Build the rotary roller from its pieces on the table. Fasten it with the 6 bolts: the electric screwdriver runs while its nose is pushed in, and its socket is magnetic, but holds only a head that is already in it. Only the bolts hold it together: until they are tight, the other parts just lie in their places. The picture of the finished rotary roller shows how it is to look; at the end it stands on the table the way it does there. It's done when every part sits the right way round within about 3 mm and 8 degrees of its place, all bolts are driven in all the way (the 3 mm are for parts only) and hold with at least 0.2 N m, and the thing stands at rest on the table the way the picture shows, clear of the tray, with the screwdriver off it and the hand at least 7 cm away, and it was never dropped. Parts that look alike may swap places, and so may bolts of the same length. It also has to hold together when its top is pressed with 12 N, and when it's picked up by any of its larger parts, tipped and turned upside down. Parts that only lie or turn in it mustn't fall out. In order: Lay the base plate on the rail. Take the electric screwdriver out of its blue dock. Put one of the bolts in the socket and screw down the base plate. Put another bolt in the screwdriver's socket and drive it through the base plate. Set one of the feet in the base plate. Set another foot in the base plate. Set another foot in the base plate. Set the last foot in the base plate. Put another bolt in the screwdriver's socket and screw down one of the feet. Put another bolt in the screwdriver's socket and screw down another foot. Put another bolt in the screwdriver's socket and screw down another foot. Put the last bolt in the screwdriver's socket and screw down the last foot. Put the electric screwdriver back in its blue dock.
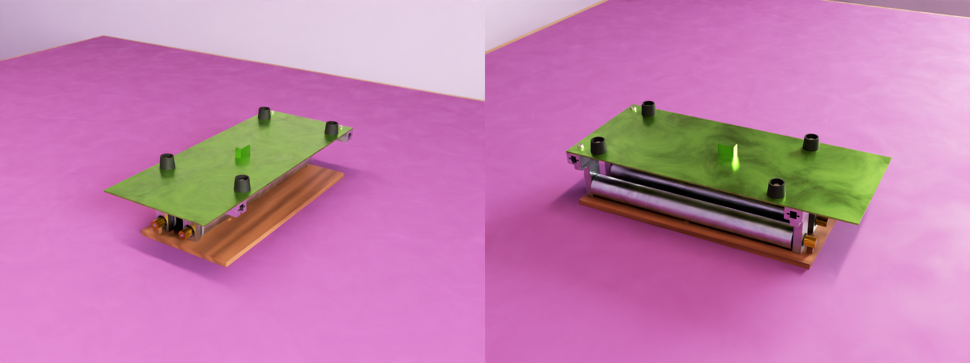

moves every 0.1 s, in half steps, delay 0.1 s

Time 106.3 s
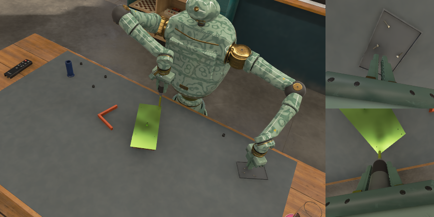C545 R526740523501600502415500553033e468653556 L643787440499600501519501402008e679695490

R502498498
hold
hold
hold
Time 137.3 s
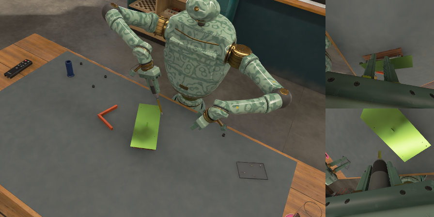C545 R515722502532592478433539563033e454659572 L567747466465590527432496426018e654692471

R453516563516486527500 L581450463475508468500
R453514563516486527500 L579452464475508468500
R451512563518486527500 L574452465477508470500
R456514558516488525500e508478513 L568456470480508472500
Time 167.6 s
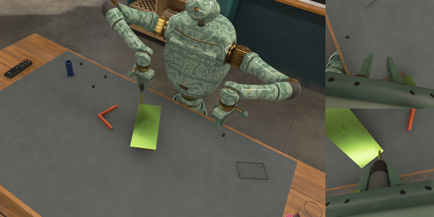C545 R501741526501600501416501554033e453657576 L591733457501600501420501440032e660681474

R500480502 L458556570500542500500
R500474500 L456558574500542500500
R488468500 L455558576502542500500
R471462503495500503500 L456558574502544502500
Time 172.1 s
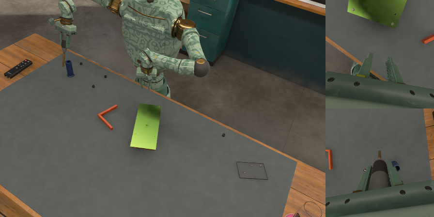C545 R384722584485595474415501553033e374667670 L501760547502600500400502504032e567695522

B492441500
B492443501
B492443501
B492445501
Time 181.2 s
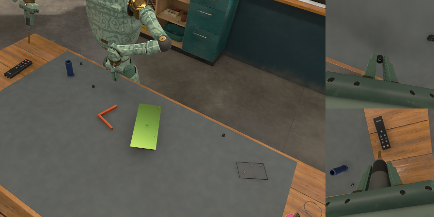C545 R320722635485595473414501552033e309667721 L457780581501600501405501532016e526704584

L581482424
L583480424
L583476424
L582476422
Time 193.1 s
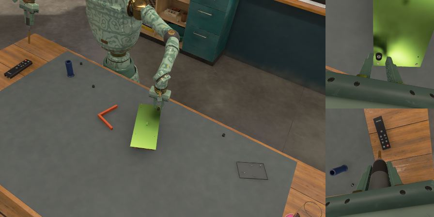C545 R320722635485595473414501552033e309668720 L522770518502600501405502531030e536698590

L425500565
L418506570
L417504574
L417504576
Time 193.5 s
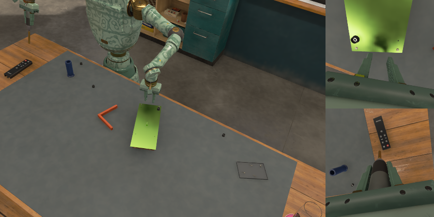C545 R320722635485595473414501552033e309668720 L508769530503600500405503531035e541696594

L418506578502500502503
L419506576
L415506573502500502494
L413504571
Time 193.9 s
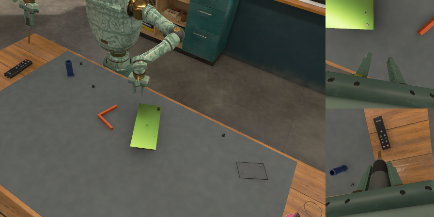C545 R320722635485595473414501552033e309668720 L491770545502600500405502531038e542696595

L415502571e474502475
L417502572502500500504
L417504572
L417506574500500500500
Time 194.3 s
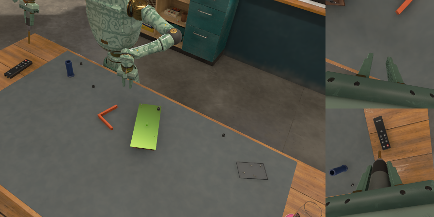C545 R320722635485595473414501552033e309668720 L473771560502600500405502531032e537697590

L419506572
L419504574
L419504576
L417504574
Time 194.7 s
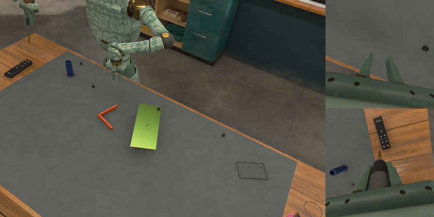C545 R320722635485595473414501552033e309668720 L456772575502600500405502531032e526700583

L415504573
L413504573
L415504575
L415502577
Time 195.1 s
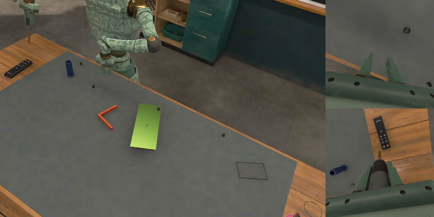C545 R320722635485595473415501552033e309668720 L438773590502600500405502531032e507704576

L417502574
L417504572
L417508574
L413508575
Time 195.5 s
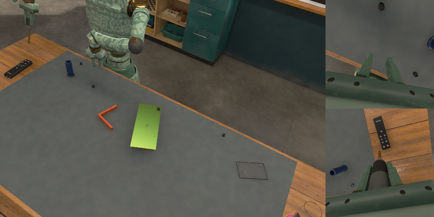C545 R320722635485595473415501552033e309668720 L420774606502600500405502531032e483706574

L411506575e389516533
L415506573
L423508575
L435512566
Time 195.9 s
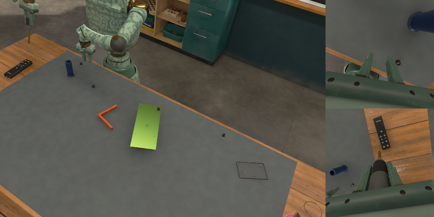C545 R320722635485595473414501552033e309668720 L402776621502600500405502531032e459708580

L444518556
L459528538
L478538521e486536524
L493532507
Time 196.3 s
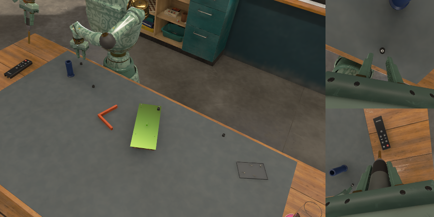C545 R320722635485595473414501552033e309668720 L390780633502600500405502531032e444711589

hold
hold
hold
hold
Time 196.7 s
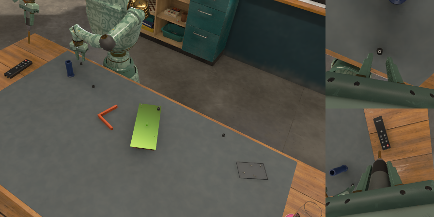C545 R320722635485595473414501552033e309668720 L389784634502600500405501531032e444715591

hold
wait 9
L500504500
L501518496
L501530494
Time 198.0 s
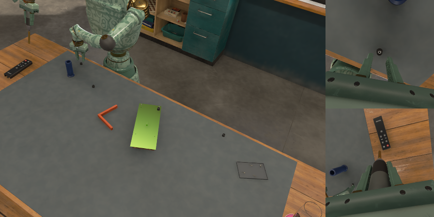C545 R320722635485595473414501552033e309668720 L389785634501600500405501531032e444715591

L503530494
L501522496
hold
L500502500
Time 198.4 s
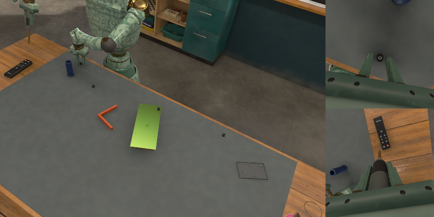C545 R320722635485595473414501552033e309668720 L389791632502600500405502531032e445719592

hold
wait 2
L502500502500500500496
hold
L502498500500500500496
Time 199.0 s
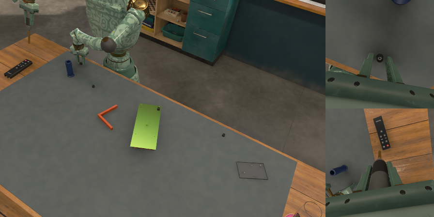C545 R320722635485595473414501552033e309668720 L389791633502600500405501531028e445719592

L500498500500500500496
L500498500500500500496
L500500502500500500496
L502498500500500500496
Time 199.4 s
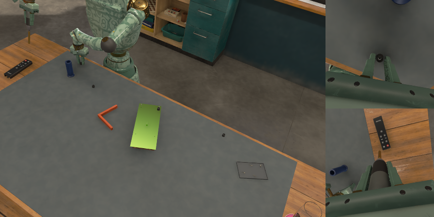C545 R320722635485595473414501552033e309668720 L389791633502600500405502531020e445719592

L502500500500500500496
L500498500500500502496
L500500500500500502496
L502500500500500500500
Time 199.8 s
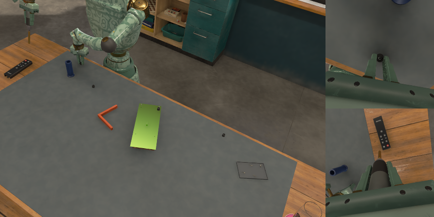C545 R320722635485595473414501552033e309668720 L389791633501600500405501531016e446719592

hold
hold
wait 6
L500494502
L500484502
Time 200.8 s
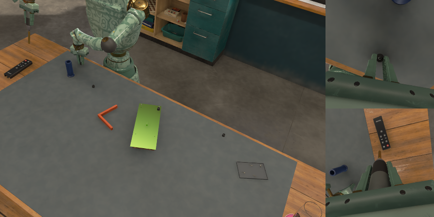C545 R320722635485595473414501552033e309668720 L389791633501600500405501531016e446719592

L507472493
L525468472
L545470449
L562478431
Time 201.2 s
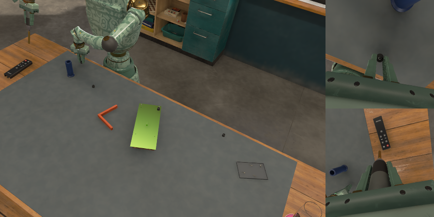C545 R320722635485595473414501552033e309668720 L392785629501600500405501531016e448716589

L573482425e591486452
L577484423
L578484421
L576482421
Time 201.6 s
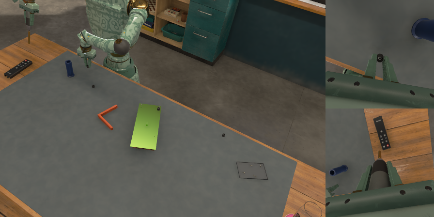C545 R320722635485595473414501552033e309668721 L407782613501600500405501531016e466712579

L578482419
L580486418
L582488418
L582486418
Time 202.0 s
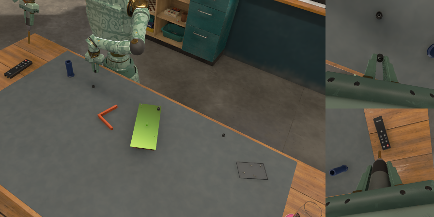C545 R320722635485595473414501552033e309668721 L423778596501600500405501531016e487708575

L582484420
L582484422
L580482422
L578482419
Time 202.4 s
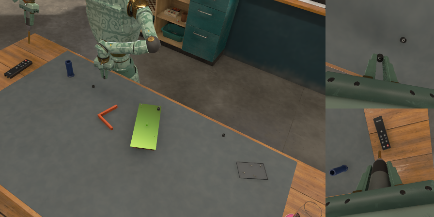C545 R320722635485595473414501552033e309668721 L440775580501600500405501531016e508704577

L578482419
L580482418
L580482422
L576486421
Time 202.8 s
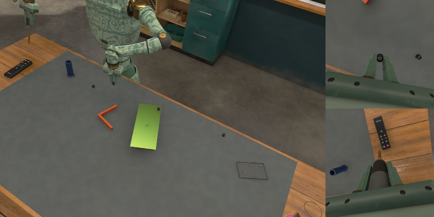C545 R320722635485595473414501552033e309668721 L456771563501600500405501531016e523700582

L576486419
L576488419
L576488417
L575488415
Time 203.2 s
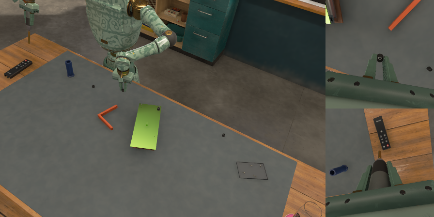C545 R320722635485595473414501552033e309668721 L472769546502600501405501531016e531698586

L575484415
L577482415
L573484423
L566488430
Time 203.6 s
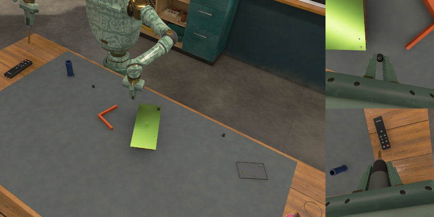C545 R320722635485595473414501552033e309668721 L488766528501600501405501531016e532697587

L552500444
L530518464
L515528482
L503518494
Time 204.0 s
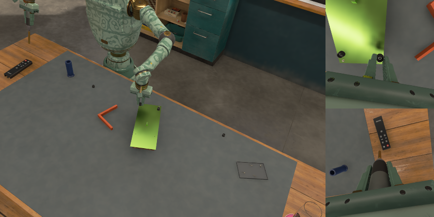C545 R320722635485595473414501552033e309668720 L497767518502600501405501531016e528698585

L500506500
hold
hold
hold
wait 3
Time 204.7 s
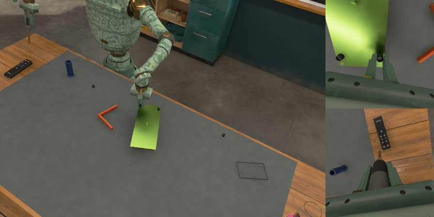C545 R320722635485595473414501552033e309668720 L498769518502600500405502531016e528700584

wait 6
L501500504
L501502506
L503504507
L503506507
L503508507
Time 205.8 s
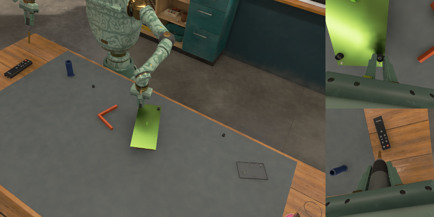C545 R320722635485595473414501552033e309668720 L498770519502600500405502531016e528700585

L503506507
L503506507
L501506506
L501506504
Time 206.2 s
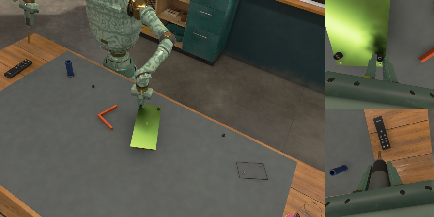C545 R320722635485595473414501552033e309668720 L498771520502600500405502531016e529700585

L502506502
L502508502
L500508502
L500508502
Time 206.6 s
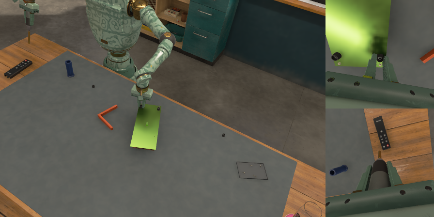C545 R320722635485595473414501552033e309668720 L498773520502600500405502531016e530700586

L500500500
hold
hold
L500500502
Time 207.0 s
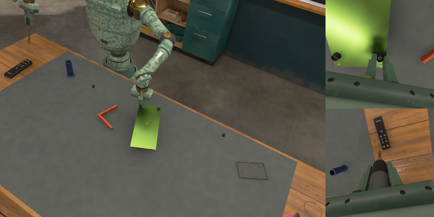C545 R320722635485595473414501552033e309668720 L498773520502600500405502531016e529701586

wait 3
L500500502500500500514
hold
hold
L502498500
